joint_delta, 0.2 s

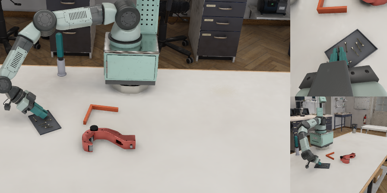R joints 77 87 41 60 -22 82 -140, 303 -385 21, -5 71 -70, 100 8 0, 9. Camera 1730 -39 1091, -83 6 -56, 4 100 5

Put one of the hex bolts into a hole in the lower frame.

R500500500500500500500497
